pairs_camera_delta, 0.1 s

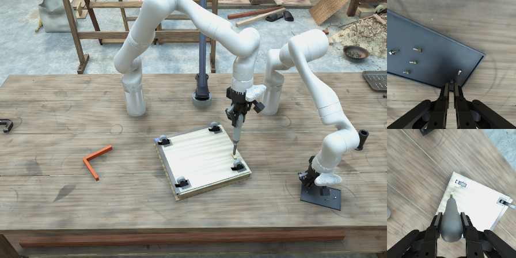R 169 -37 1209, 2 75 67, -72 47 -51, 34. L 453 207 1268, -2 54 84, -100 6 -6, 8. Camera 1812, 0 -73 -69

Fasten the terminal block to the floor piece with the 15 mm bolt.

R: position x=-1 y=-1 z=+1 rotation rx=+0.1 ry=+0.0 rz=+0.0 grip=-10 | L: position x=+0 y=+0 z=+0 rotation rx=+0.0 ry=-0.1 rz=-0.1 grip=+1
